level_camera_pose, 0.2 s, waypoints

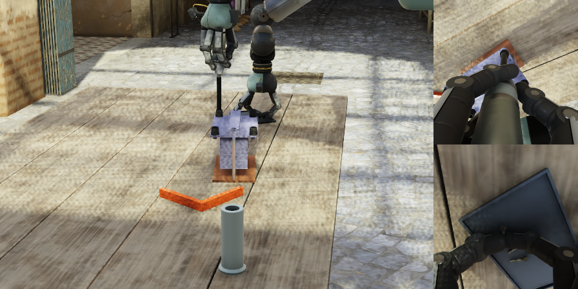R 134 561 2127, -1 100 0, -100 -1 8, 0, tips 0 -8 129, 23 91 138, 0 4 131, -23 91 138. L 6 316 1747, -1 100 -1, 66 2 75, 24, tips 0 17 144, 23 4 143, 0 -25 147, -23 4 142. Camera 568, 0 29 96, 100 1 0
R534640782499600500400499508000t500500500i500500500m500500500r500500500 L501579687499600499566502575024t500500500i500500500m500500500r500500500

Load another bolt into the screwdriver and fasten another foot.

R534640782500600500400500509000t500503498i500498501m500495497r500498500 L501580686499600498566502575009t500481491i500500499m500519495r500503499
